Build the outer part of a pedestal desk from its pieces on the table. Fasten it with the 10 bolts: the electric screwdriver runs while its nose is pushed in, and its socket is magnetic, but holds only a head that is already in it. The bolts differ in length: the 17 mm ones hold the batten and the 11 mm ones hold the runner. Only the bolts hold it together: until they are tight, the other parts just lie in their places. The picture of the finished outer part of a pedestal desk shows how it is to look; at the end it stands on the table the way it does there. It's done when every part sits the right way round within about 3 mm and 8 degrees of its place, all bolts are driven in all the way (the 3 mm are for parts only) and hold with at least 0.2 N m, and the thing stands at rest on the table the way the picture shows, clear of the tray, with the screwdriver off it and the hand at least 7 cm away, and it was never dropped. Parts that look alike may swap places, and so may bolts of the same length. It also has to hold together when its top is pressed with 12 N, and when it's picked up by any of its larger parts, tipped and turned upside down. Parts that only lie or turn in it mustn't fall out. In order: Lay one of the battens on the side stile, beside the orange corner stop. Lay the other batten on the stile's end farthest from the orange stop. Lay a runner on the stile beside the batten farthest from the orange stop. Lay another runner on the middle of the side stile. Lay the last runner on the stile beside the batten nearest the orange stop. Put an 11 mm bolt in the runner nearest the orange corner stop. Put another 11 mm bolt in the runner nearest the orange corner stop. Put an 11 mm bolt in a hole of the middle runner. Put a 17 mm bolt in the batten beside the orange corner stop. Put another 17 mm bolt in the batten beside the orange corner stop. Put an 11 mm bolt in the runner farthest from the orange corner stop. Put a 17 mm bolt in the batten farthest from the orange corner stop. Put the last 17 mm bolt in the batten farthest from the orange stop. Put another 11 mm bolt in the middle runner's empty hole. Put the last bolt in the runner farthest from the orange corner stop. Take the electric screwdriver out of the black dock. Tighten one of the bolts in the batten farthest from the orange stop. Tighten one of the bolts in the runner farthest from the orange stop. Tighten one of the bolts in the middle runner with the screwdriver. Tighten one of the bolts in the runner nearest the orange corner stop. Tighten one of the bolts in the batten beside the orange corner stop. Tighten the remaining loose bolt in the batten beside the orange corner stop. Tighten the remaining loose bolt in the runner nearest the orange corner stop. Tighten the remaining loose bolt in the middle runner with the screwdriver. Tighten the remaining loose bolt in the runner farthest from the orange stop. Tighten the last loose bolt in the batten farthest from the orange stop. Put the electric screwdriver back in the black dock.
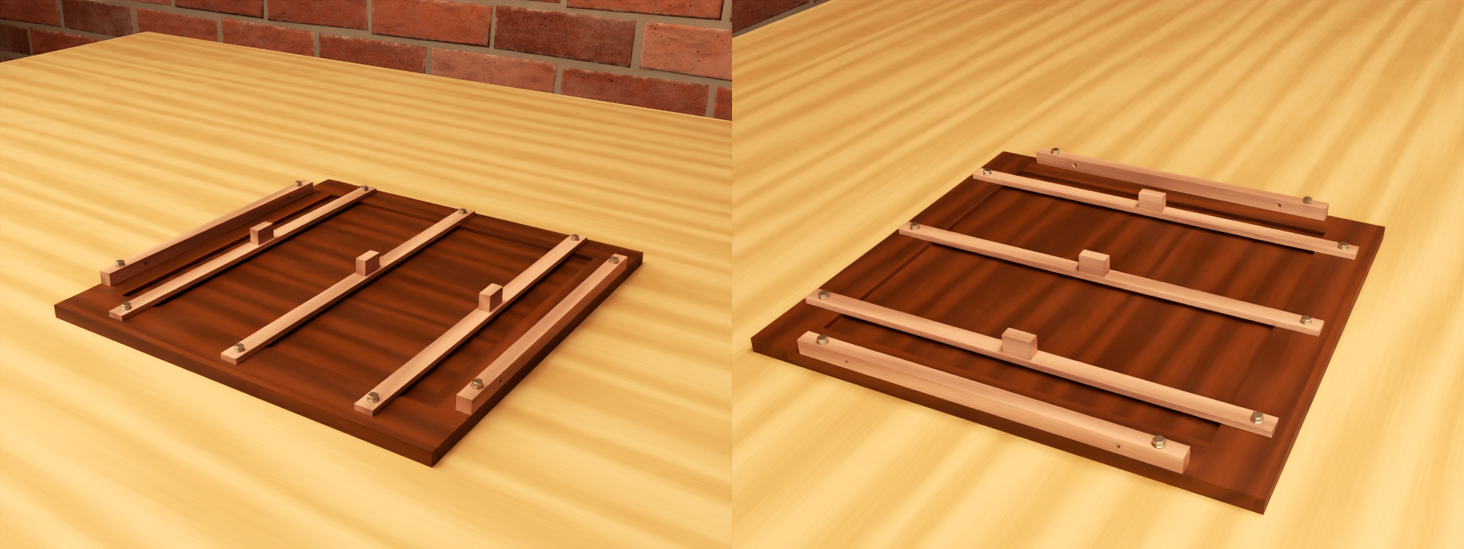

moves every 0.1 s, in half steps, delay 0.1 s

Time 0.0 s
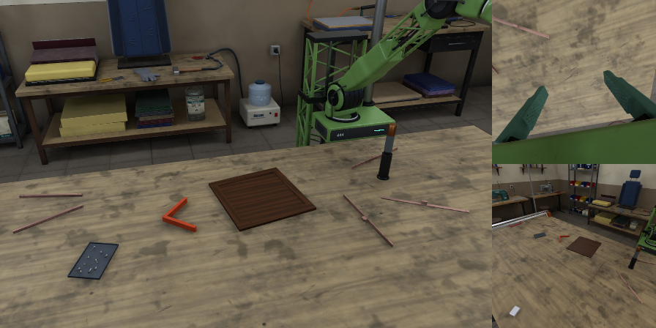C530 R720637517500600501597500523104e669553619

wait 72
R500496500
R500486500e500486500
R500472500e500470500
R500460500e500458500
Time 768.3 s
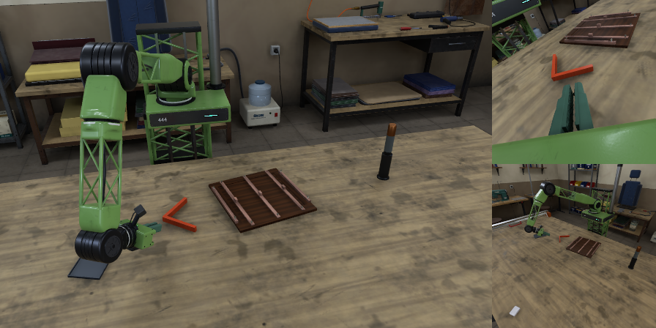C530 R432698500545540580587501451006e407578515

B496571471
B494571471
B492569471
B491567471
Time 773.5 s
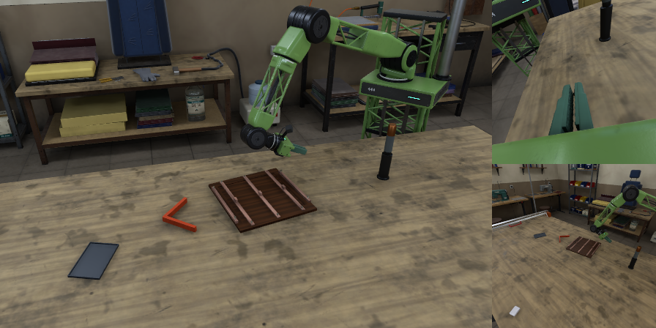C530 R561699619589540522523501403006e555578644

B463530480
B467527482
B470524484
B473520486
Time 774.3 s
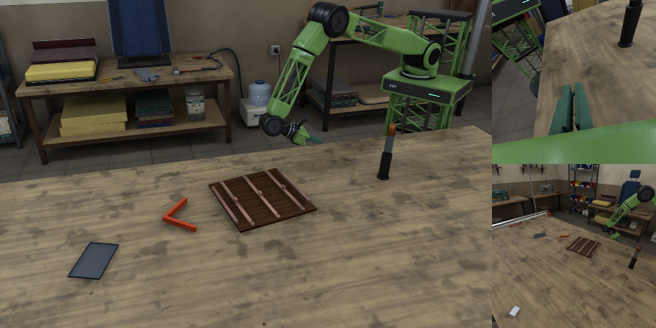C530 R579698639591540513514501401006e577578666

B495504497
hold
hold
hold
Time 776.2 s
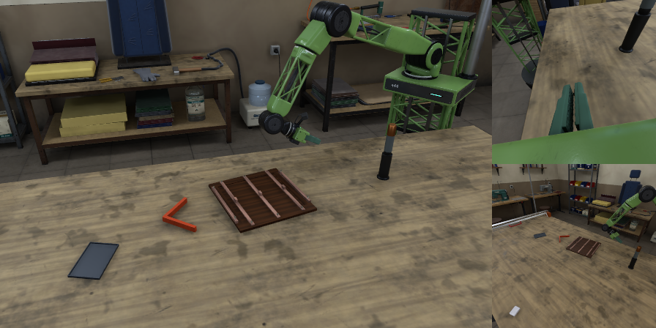C530 R576699638587546514526480405006e580577667

R459508475445462511500
R456508474445460511500
R458506476445460511500
R458508476448458511500
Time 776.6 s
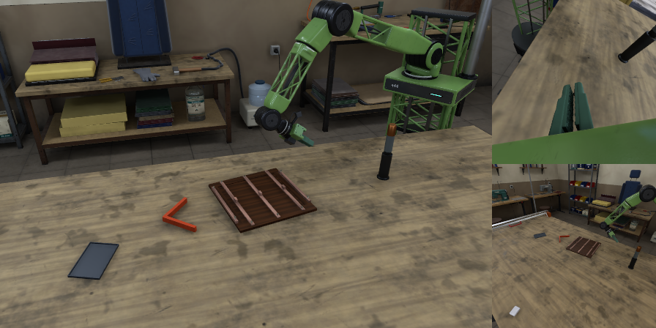C530 R567701633579559515551449431006e581576666

R458506476451456511500
R456506474451454511500
R456506474453452510500
R456506474453450510500
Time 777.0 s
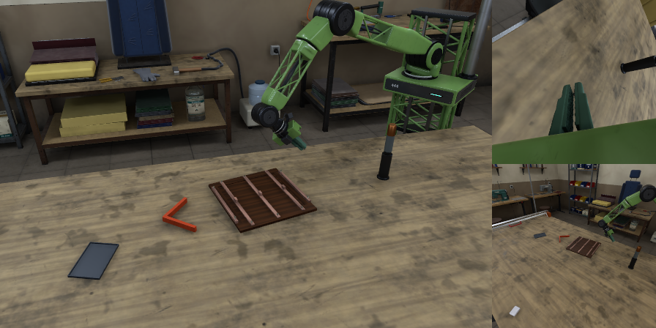C530 R558702627570570515571435474006e582576665

R456508474455448510500
R455506476458448510500
R456506474460446512500
R456504474461444510500
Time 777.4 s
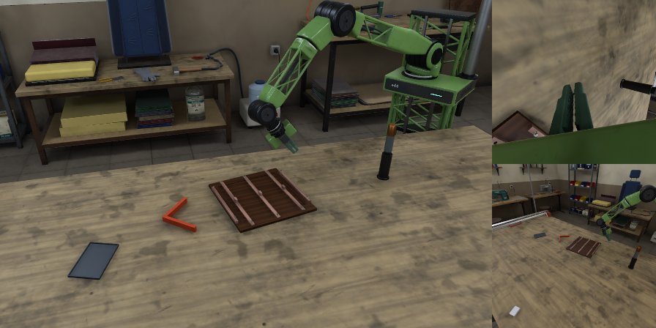C530 R548704622559580514576440524006e583577663

R456504474461444510500
R456506474464442510500
R458504476467442511500
R456504474467440511500
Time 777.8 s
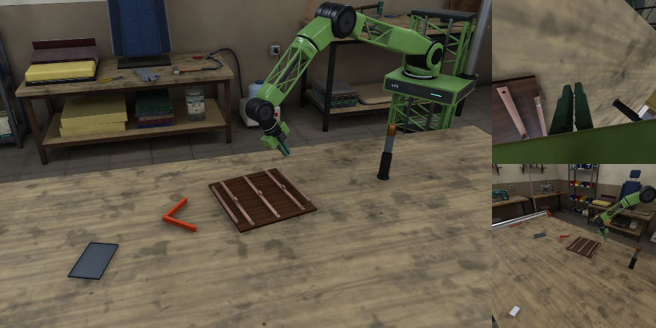C530 R539705617547587513560458568006e583578662

R455506476470440511500
R455502473472440511500
R455504473474438512500
R455504473475438511500
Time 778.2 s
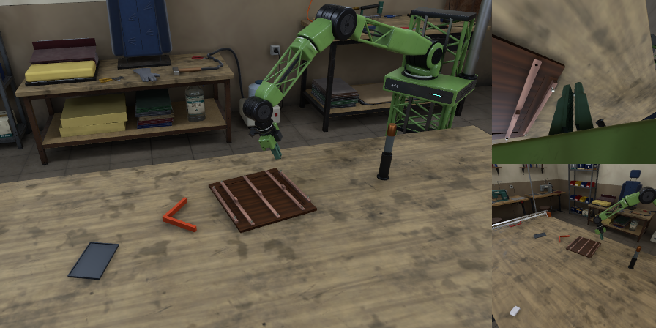C530 R529705611535593511525480595006e583580660

R458506476478442511500
R463510479481448512500
R473518484485460508500
R482522489491472505500
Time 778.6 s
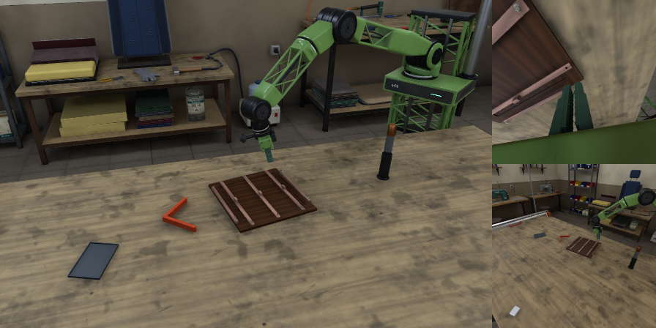C530 R521707606524597507483496599006e583582659

R492520494
R499512498498496501500
R500508500
hold
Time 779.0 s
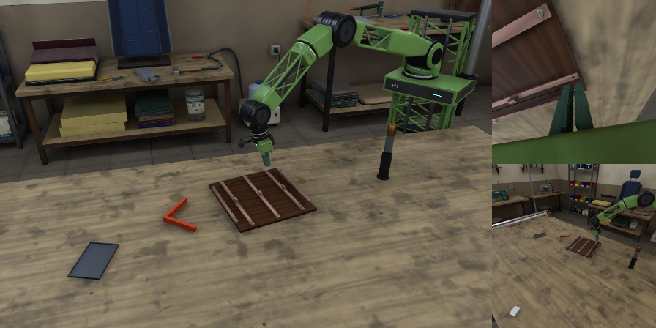C530 R518710604520598506471500596006e583585658

hold
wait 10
R498502501
R497504500
R496508498
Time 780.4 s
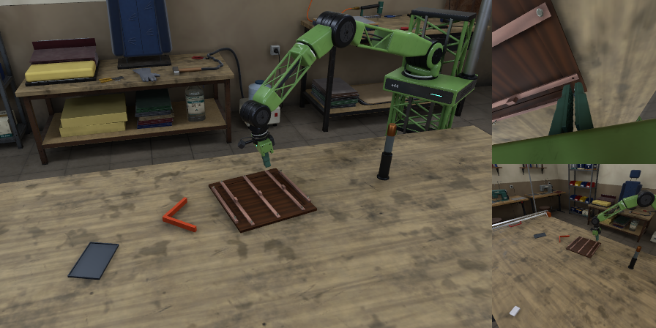C530 R518711605521598506471500596006e583586658

R496510498
R496510498500500503500
R495508497
R495508497
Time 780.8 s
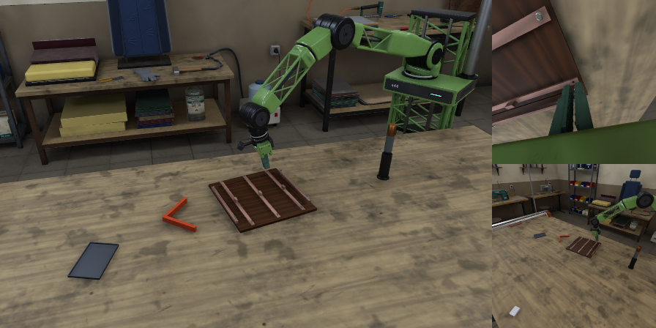C530 R517713604520598506471500596006e582588658

R494510500
R497508500
R497506500
R499508498
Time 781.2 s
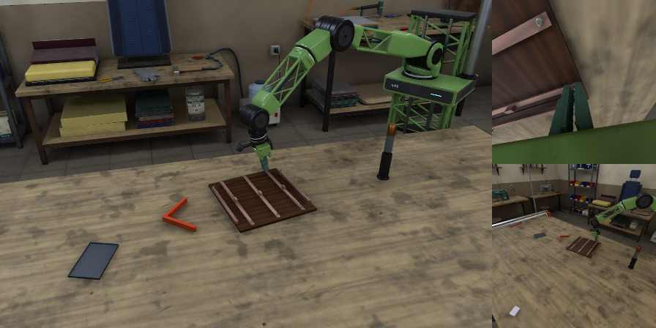C530 R516715604519598506471500596006e582590658

R500506500
R500504500
R500504500
R500508500
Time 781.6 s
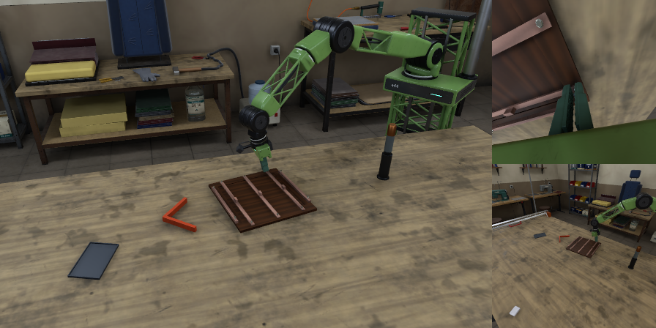C530 R516716604519598506471500596006e581591657

R500508500
R498506501
R498506501
hold
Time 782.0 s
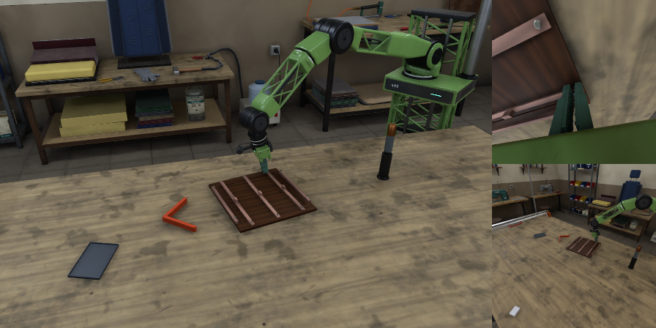C530 R516717604519598506471500596006e581592657

hold
hold
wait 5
R502502499
R503504500
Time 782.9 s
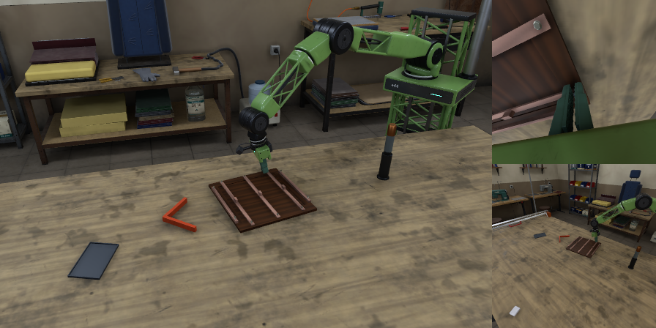C530 R516718604519598506471500596006e581592657

R504504502
R503504503
R501504504
R498504504
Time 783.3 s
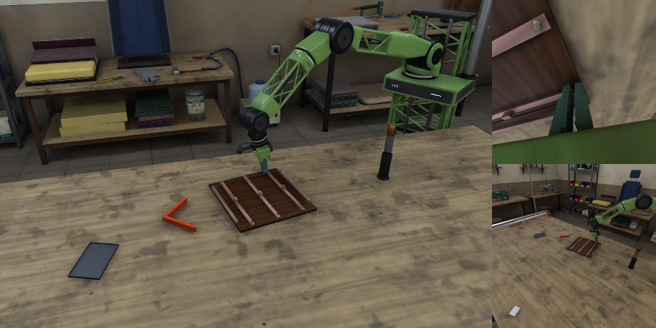C530 R516718604519598506471500596006e581591657

R497504503
R497504500
R497502497
R500502497
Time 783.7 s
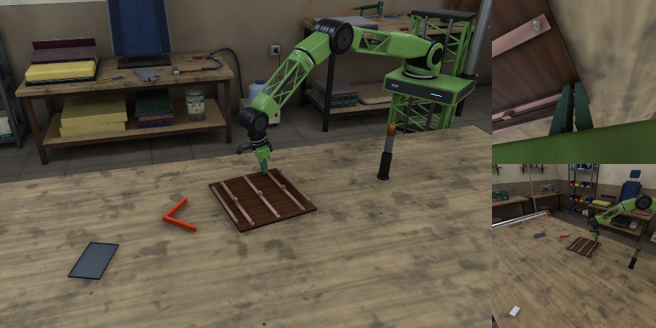C530 R516718604520598506471500596006e581592657

R503504497
R503504500
hold
R501504502
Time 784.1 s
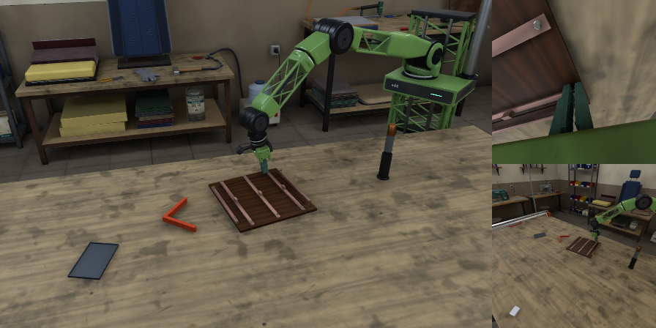C530 R516718604519598506471500596006e581592657

hold
R500504500
hold
hold
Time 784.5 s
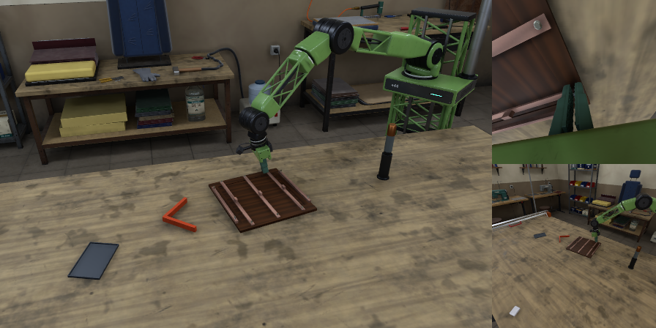C530 R516718604519598506471500596006e581592657

hold
hold
hold
hold
hold
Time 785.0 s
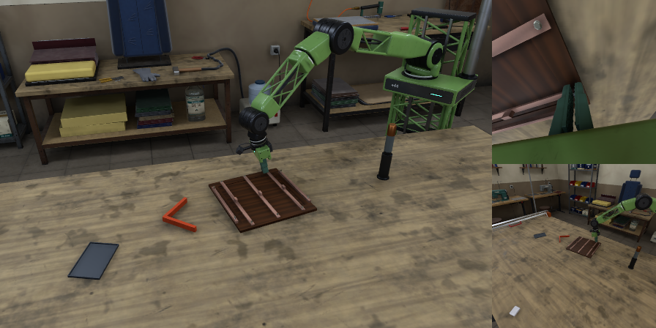C530 R516718604519598506471500596006e581592657

hold
hold
hold
hold
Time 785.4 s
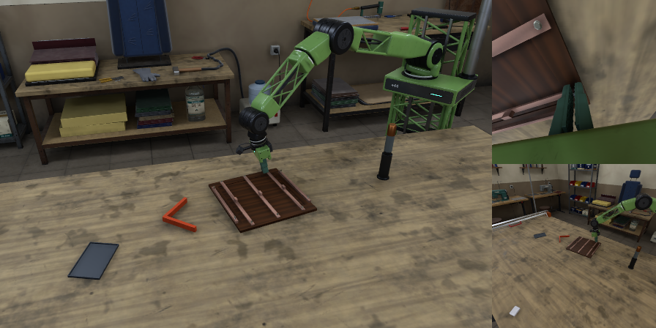C530 R516718604519598506471500596006e581592657

hold
R500504500500506500500
R500504500500514500500
R500504503498530501500
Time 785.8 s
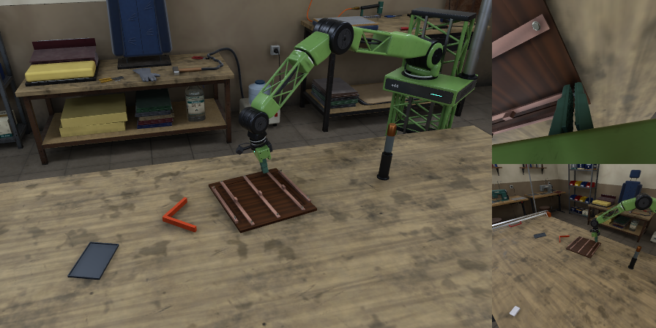C530 R516718604520598506474500596006e581592657

R500504503498548501500
R501504504500562500500
R501504504502570499500
R501504504500574500500
